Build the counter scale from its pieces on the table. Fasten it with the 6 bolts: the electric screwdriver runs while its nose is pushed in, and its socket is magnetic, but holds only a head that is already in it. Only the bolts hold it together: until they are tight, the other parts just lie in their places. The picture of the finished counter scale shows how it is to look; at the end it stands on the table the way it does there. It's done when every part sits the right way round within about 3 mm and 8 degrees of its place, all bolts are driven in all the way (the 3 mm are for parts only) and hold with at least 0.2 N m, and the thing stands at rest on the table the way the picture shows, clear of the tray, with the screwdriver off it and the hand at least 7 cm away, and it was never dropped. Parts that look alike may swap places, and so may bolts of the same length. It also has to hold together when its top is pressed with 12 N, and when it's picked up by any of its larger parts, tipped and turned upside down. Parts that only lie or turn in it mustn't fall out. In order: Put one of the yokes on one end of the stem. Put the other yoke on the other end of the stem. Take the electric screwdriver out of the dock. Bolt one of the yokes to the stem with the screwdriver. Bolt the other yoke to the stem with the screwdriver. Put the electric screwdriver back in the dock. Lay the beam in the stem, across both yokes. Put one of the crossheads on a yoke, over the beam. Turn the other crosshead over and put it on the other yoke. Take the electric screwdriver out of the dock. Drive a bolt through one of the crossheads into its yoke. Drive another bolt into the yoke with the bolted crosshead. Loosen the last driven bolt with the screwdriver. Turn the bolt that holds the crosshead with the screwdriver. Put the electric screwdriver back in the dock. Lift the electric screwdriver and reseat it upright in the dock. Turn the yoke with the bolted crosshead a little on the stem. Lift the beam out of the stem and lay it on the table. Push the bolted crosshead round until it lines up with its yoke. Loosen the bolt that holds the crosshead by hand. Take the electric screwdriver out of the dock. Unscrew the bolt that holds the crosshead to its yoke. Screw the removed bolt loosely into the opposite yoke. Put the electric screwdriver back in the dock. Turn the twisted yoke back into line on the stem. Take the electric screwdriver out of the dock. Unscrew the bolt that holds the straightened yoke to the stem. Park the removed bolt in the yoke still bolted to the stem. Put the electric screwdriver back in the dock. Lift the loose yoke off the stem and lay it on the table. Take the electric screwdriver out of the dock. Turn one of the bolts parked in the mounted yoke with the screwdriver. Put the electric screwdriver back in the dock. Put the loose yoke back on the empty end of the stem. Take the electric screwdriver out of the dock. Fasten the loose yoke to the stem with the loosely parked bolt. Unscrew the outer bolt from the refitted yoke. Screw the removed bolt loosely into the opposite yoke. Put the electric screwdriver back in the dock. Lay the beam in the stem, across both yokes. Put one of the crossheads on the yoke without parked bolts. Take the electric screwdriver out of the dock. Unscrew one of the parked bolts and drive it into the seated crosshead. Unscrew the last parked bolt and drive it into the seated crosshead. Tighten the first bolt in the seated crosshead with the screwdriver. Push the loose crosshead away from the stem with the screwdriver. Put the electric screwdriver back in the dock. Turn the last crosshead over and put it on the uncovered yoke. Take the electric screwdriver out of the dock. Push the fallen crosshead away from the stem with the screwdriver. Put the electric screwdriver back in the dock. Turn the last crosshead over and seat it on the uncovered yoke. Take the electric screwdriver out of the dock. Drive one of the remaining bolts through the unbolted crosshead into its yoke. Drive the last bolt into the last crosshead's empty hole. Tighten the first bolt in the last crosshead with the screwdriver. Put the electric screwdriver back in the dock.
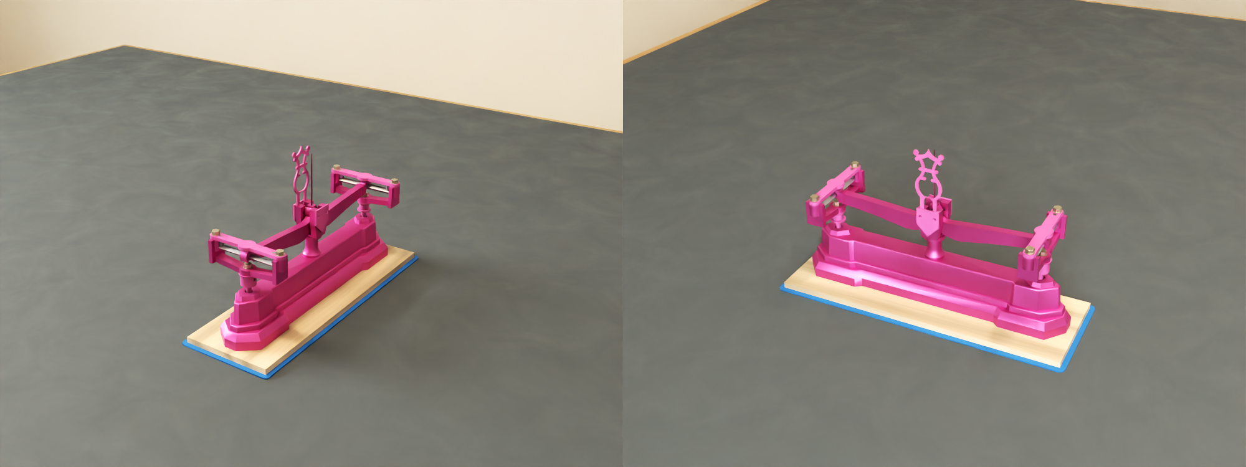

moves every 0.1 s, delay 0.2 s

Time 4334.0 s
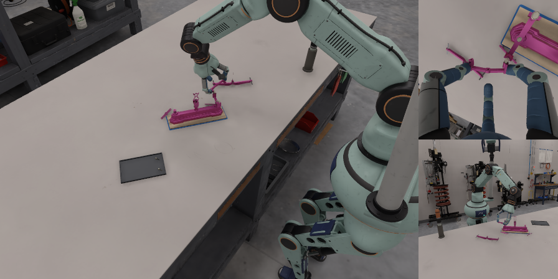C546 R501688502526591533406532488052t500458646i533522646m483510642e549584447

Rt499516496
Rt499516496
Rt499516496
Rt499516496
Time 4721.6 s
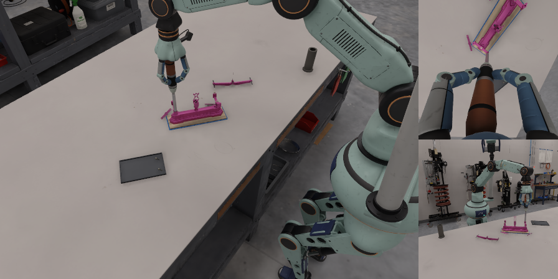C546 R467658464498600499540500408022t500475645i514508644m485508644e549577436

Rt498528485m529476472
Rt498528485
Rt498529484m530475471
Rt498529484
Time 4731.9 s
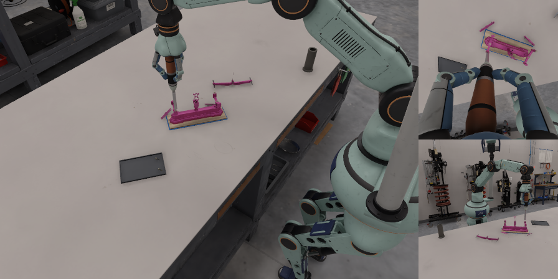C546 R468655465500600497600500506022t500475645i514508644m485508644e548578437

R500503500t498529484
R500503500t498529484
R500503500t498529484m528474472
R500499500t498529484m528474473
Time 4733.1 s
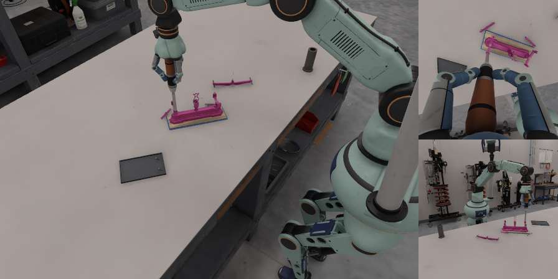C546 R467657465500600497600500506022t500475645i514508644m485508644e548579437

Rt498529484
Rt498529484
Rt498529484
Rt498529484
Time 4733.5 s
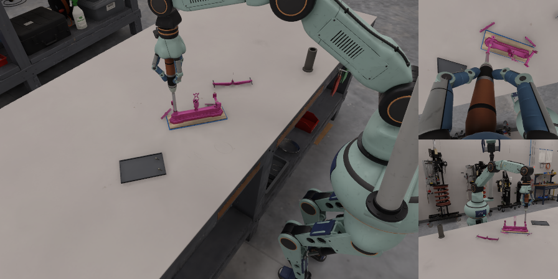C546 R467657465500600497600500506022t500475645i514508644m485508644e548579437

Rt498529484
Rt498529484
Rt498529484
Rt498529484
Rt498529484
Rt498529484
Rt498529484
Rt498529484
Rt498529484
Rt498529484
Rt498529484
Rt498529484
Rt498529484
Rt498529484
R500499500500495500500t498529484
R500500501500487500500t498529484
R500500501500475500500t498529484
R500500502500464500500t498529484m527474473
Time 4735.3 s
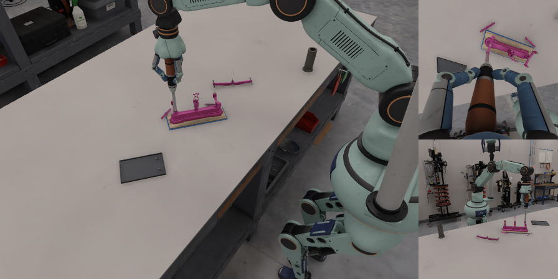C546 R467657465500600497599500512022t500475645i514508644m485508644e548579437

R499500502500458500500t498528484m528474473
R499500501500456500500t498528484
R499500501500455500500t498529484
R498500500500455500500t498529484
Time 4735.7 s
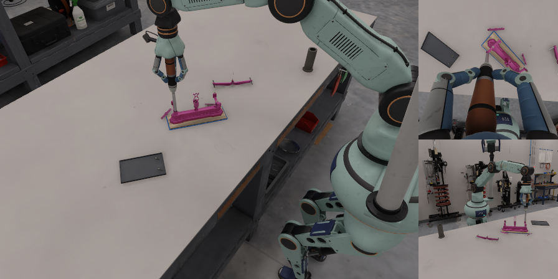C546 R467657466502600498578500563022t500475645i514507644m485507644e547580437

R498500500500456500500t498529484
R498500500500456500500t498529484
R498498500500456501500t498529483
R498498499500456500500t498529484
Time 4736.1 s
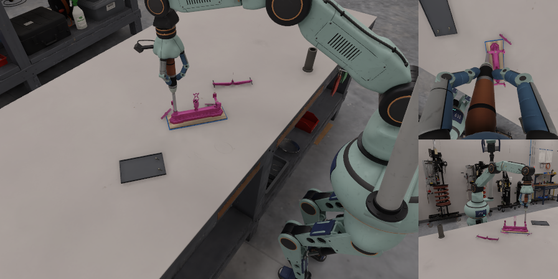C546 R467658466503600499529500596022t500475645i514507644m485507644e546582437

R498498499500455500500t498530483m527474473
R498498499500455500500t498530483m528474472
R499498499500456500500t498529484m528474473
R500498498500456500500t498529484
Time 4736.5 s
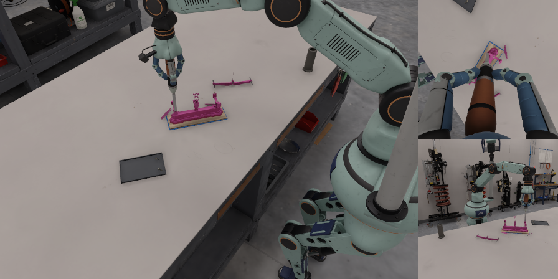C546 R466658466503600500463501593022t500475645i514508644m485507644e545582436

R500499498500455500500t498529484
R500499498500455500500t498530483
R500499498500456500500t498529484
R501499498500456500500t498529484
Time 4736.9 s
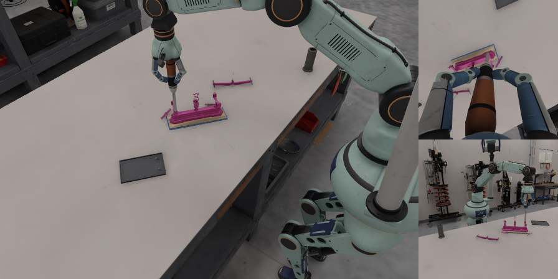C546 R465658465502600502413500549022t500475645i514508644m485507644e546581436

R501499498500456500500t498529484
R501499498500456500500t498529484
R501499498500456499500t498529483
R502499498500456499500t498529484
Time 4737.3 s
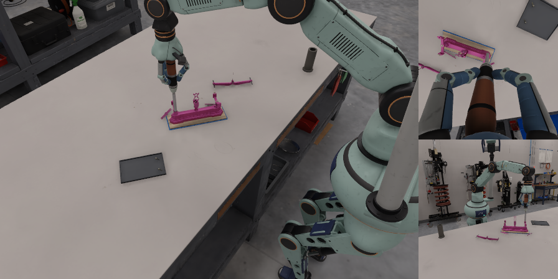C546 R465658465500600502401500483022t500475645i514508644m485507644e547579435

R502499499500456500500t498530483m527475473
R502499499500456500500t498530483
R502499499500456500500t498529483
R502499500500456500500t498529484
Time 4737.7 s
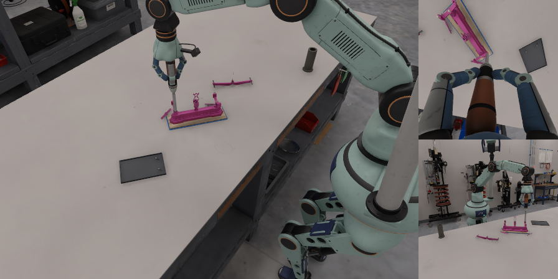C546 R466658464498600501440500420022t500475645i514508644m485507644e548578435

R502498500500456499500t498529484m528474473
R502499500500456500500t498529484
R502499500500462500500t498529483
R502499500500472500500t498529484
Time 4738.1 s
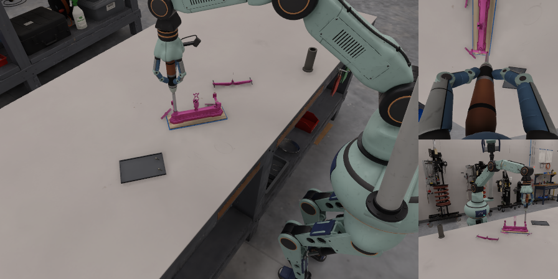C546 R466658464498600500496500400022t500475645i514508644m485507644e548577435

R501499500500484500500t498529484
R500499500500494500500t498529484
R500499500t498529484i482487486
Rt498529484
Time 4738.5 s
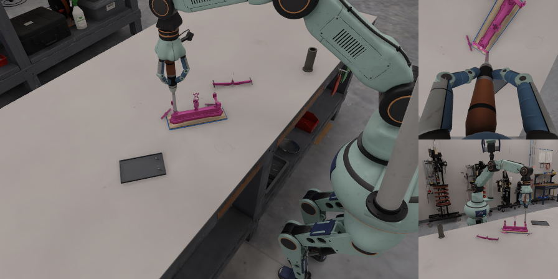C546 R467658464498600499539500408022t500475645i514508644m485507644e549577436

R500499500500500500500t498529484
Rt498529484
Rt498529484
Rt498529484
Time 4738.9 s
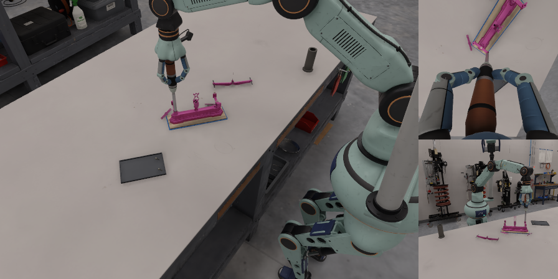C546 R467658464498600499540500408022t500475645i514507644m485507644e549577436

Rt498529484i482487487
Rt498529484
Rt498529484
Rt498529484
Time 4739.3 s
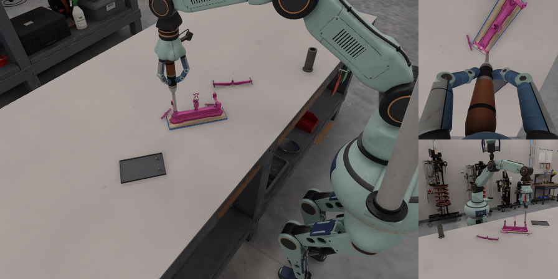C546 R467658464498600499539500408022t500475645i514507644m485507644e549577436

Rt498529484
Rt498529484
Rt498529484
Rt498529484
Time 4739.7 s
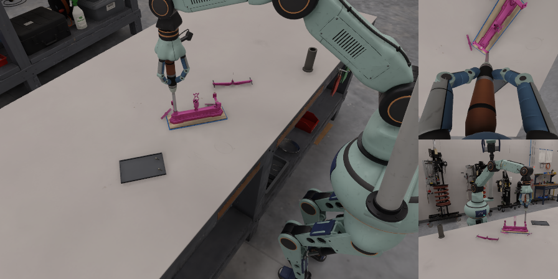C546 R467658464498600499539500408022t500475645i514507644m485507644e549577436

Rt498529484
Rt498529484
Rt498529484
Rt498529484
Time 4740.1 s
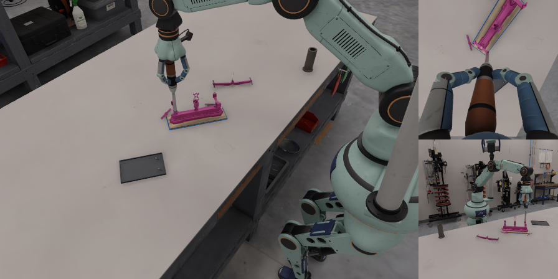C546 R467658464498600499539500408022t500475645i514507644m485507644e549577436

Rt498529484
Rt498529484
Rt498529484
Rt498529484
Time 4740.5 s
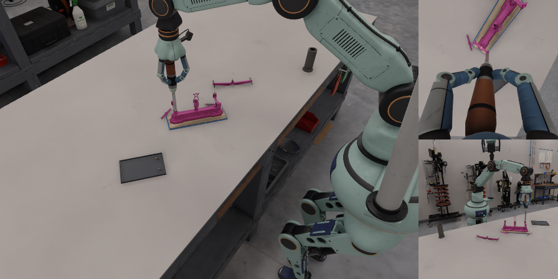C546 R467658464498600499539500408022t500475645i514507644m485507644e549577436

Rt498529484
Rt498529484
Rt498529484
Rt498529484
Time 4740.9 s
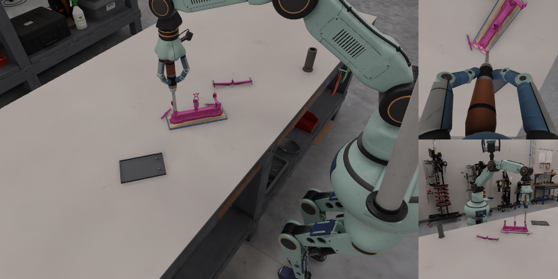C546 R467658464498600499539500408022t500475645i514507644m485507644e549577436

Rt498529484
Rt498529484
Rt498529484
Rt498529484
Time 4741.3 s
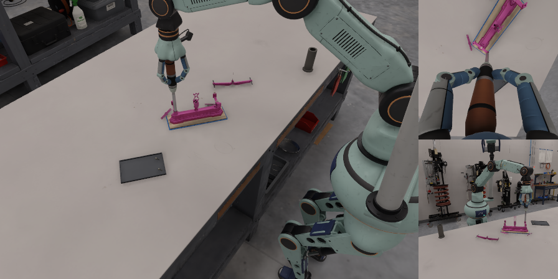C546 R467658464498600499539500408022t500475645i514507644m485507644e549577436

Rt498529484
Rt498529484
Rt498529484
Rt498529484
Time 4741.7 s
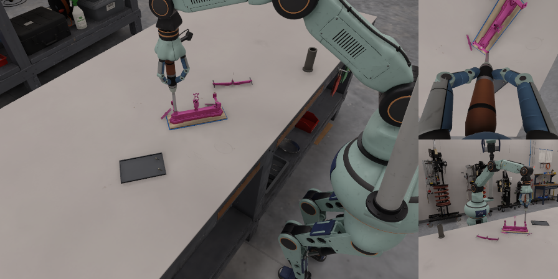C546 R467658464498600499539500408022t500475645i514507644m485507644e549577436

Rt498529484
Rt498529484
Rt498529484
Rt498529484
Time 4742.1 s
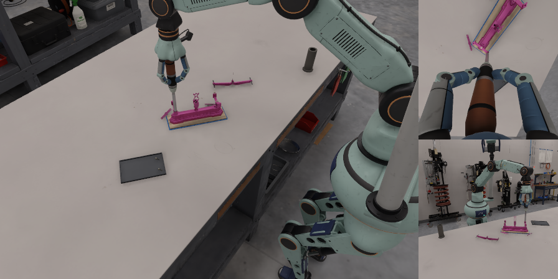C546 R467658464498600499539500408022t500475645i514507644m485507644e549577436

Rt498529484
Rt498529484
Rt498529484
Rt498529484
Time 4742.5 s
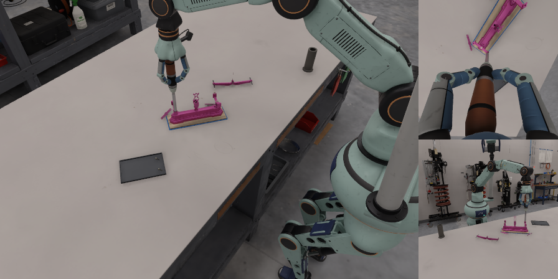C546 R467658464498600499539500408022t500475645i514507644m485507644e549577436

Rt498529484
Rt498529484
Rt498529484
Rt498529484
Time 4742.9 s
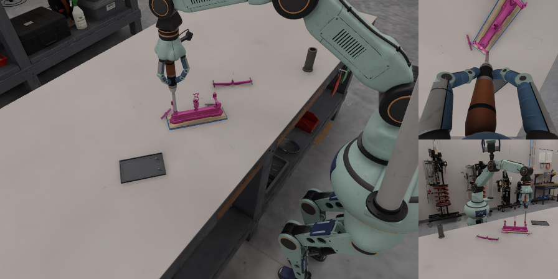C546 R467658464498600499539500408022t500475645i514507644m485507644e549577436

Rt498529484
Rt498529484i482486487
Rt498529484
Rt498529484
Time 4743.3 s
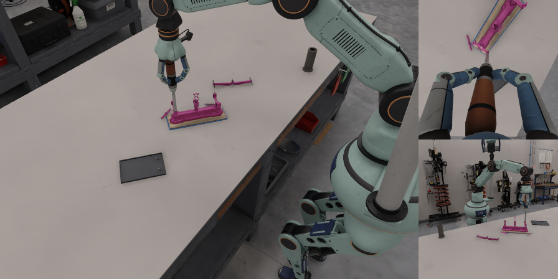C546 R467658464498600499539500408022t500475645i514507644m485507644e549577436

Rt498529484
R501498500t498529484
R501497500t498529484i482487487
R500495500501504500500t498529484
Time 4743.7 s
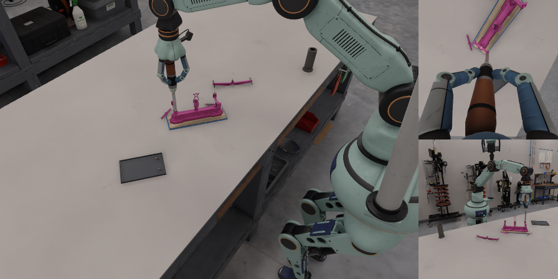C546 R467658464498600499539500408022t500475645i514507644m485507644e549577436

R500493500501510500500t498529483
R500494499500522500500t498529484
R499498499500537500500t498529484
R498499500500546500500t498529483
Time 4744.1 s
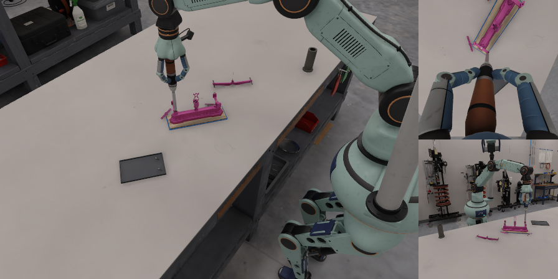C546 R467656464498600500528501404022t500475645i514507644m485507644e549576435

R498499500500548500500t498529484
R498499500500548500500t498529484
R498499501500549500500t498529484
R498499501499549500500t498529483
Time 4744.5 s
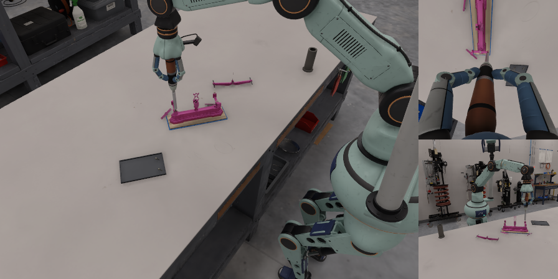C546 R466656464498600502461501408022t500475645i515507644m485507644e548577435

R498499501499549500500t498529483
R499500502500549500500t498529484
R500500502500549500500t498529484
R499499502500550500500t498529484
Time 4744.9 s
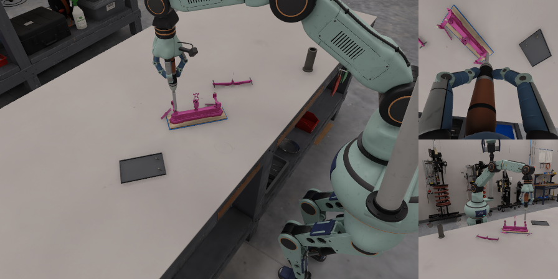C546 R465656464500600502409501459022t500475645i515507644m485507644e547579435

R499498503500550500500t498530484
R500499503500549500500t498530484
R501500502500549500500t498529484
R502500502500550500500t498529483
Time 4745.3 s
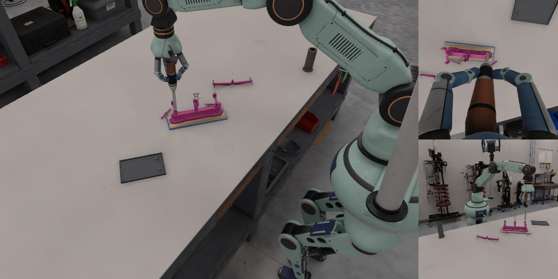C546 R465656465502600502405501532022t500475645i515507644m485507644e546581436

R502499502500549500500t498529484
R502498501500549500500t498529484
R502499501500549500500t498529484
R502499501500549501500t498530484
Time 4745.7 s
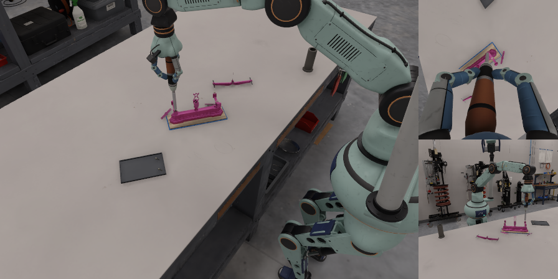C546 R466656466503600500453501588022t500475645i515507644m485507644e545582437

R502499501500549500500t498530484
R502499500500549500500t498529484
R502500499500549500500t498529483m527474473
R502499498500549500500t498529484
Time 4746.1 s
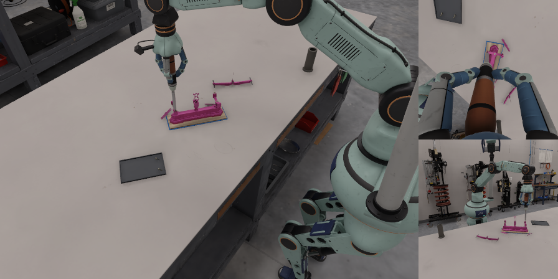C546 R467656466502600499526501596022t500475645i515507644m485507644e546581437

R502499498500549500500t498529484
R502499499500550500500t498529484
R502499499500548500500t498530484
R501498498500541500500t498530484
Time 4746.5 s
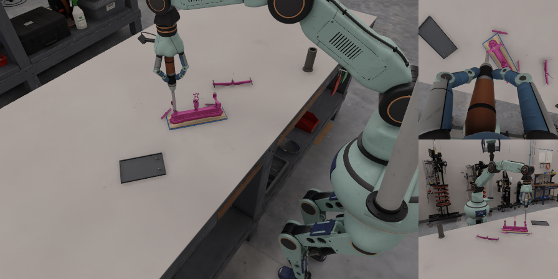C546 R467656466501600498580500560022t500475645i515507644m485507644e547580437

R501498498500531500500t498529484
R500499499500519500500t498529484
R500499500500507500500t498529484
Rt498530484
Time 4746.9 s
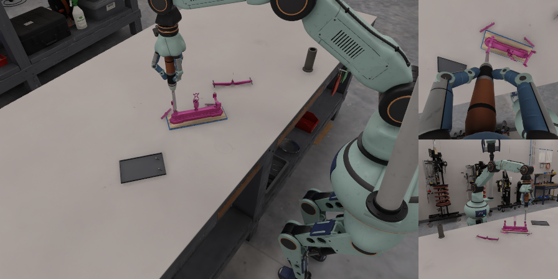C546 R468656465500600498600500502022t500475645i515507644m485507644e548578437

Rt498530484
Rt498529484
Rt498529484
Rt498530484
Rt498530484
Rt498529484
Rt498529484
Rt498530484
Rt498530483
Rt498529484
Rt498529484
Rt498529484i483487488
Rt498530483
Rt498530483
Rt498529484
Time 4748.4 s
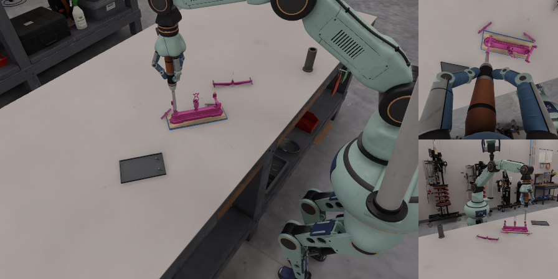C546 R468656465500600498600500496022t500475645i515507644m485507644e548578437

Rt498529484
Rt498529484
Rt498530483
Rt498530483
Rt498529484
Rt498529484
R500500499t498529484
R500501499t498530483
R500502499t498530483
R500503499t498529484
R501503500t498529484
R501502500500498500500t498529484
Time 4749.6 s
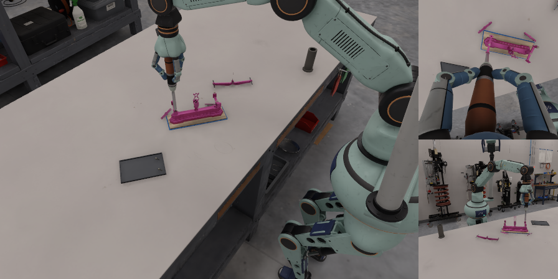C546 R468657465500600498600500496022t500475645i515507644m485507644e548578437

R501502500500489500500t498530484
R500502501500477500500t498530483
R499502501500466500500t498530483
R499502502500459500500t498529484
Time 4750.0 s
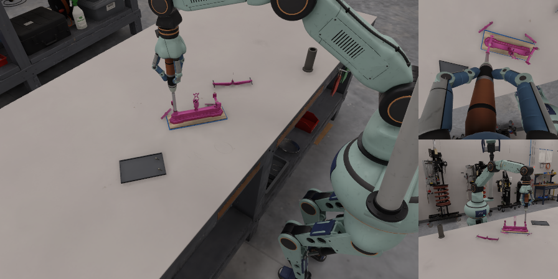C546 R468657465500600498600500508022t500475645i515507644m485507644e548578437

R499502502500456500500t498529484m526475474
R498502502500454500500t498529484m527474474
R498502501500454500500t498530483m527474473
R498502501500455500500t498530483
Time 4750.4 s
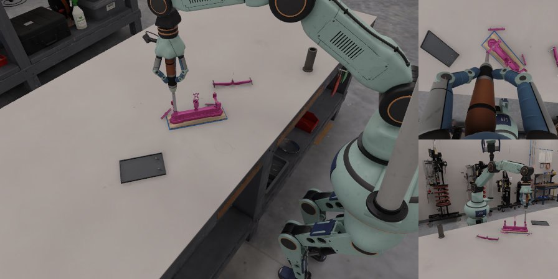C546 R467657466501600498576501565022t500475645i515507644m485507644e547580437

R497502500500455500500t498529484m526475474
R497502500500455500500t498529484
R497502500500455500500t498530483
R497501500500455500500t498530483m527474473
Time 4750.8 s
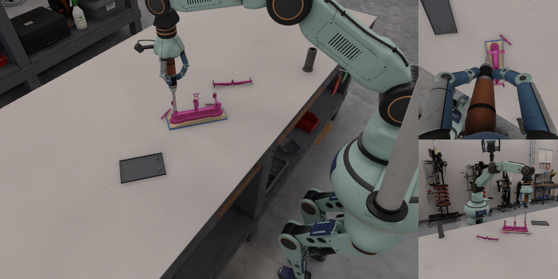C546 R467657466502600499518501598022t500475645i515507644m485507644e546582437

R498500499500455500500t498529483
R498500498500455500500t498530483
R498500498500456500500t498530484
R498501498500456500500t498529484m527475474
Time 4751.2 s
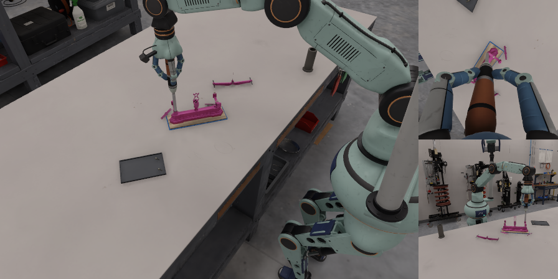C546 R466658466503600500459501591022t500475645i515507644m485507644e545582437

R499501498500455500500t498529483
R500501498500456500500t498530484
R500501498500456500500t498530483m527474473
R500500498500456500500t498529483
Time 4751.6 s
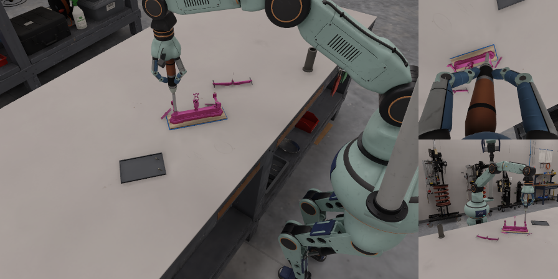C546 R465658465502600502407501537022t500475645i515507644m485507644e546581435

R500500498499455500500t498530484
R501500498499455500500t498530483
R501500498500455500500t498530484
R502500498500455500500t498530483m527475474
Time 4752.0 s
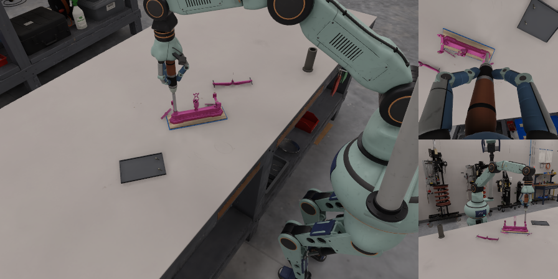C546 R465658464500600502402500479022t500475645i515507644m485507644e546580435

R502500498500455500500t498530483m527474473
R502500499500456500500t498530483
R502500499500456500500t498530483
R502500499500455500500t498530483
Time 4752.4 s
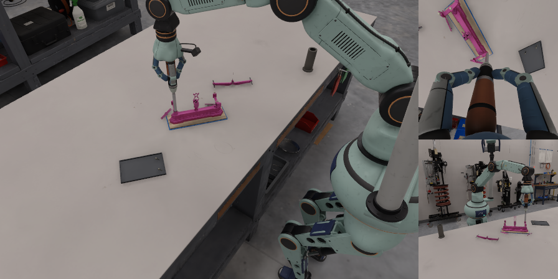C546 R466658463498600502445500417022t500475645i515507644m485507644e548577435

R502501500500455499500t498530483
R502501501500456499500t498530483
R501501501500461500500t498530484
R501500500500470500500t498530483m527475474
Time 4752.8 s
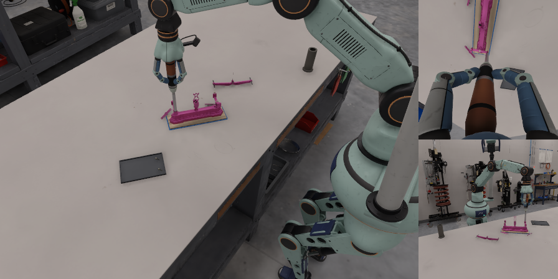C546 R467658463498600500510501400022t500475645i515507644m485507644e549577435

R501500500500482500500t498530483
Rt498530483m527474473
Rt498530483
Rt498530483
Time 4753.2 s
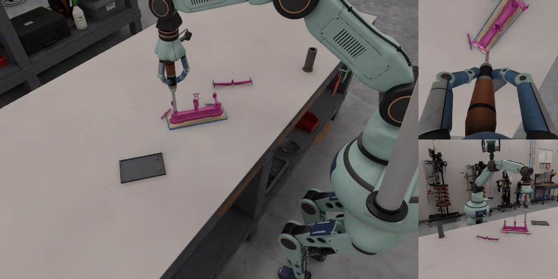C546 R467658463498600500546501411022t500475645i515507644m485507644e549576435

Rt498530483
Rt498530483
Rt498530483
Rt498530483
Rt498530483
Rt498530483
Rt498530483
Rt498530483
Rt498530483
Rt498530483
Rt498530483
Rt498530483
Rt498530483
Rt498530483
Rt498530483
Rt498530483
Rt498530483
Rt498530483
Rt498530483
Rt498530483
Rt498530483
R500498500t498530483
R500497500500502500500t498530483
R499495500500508500500t498530483
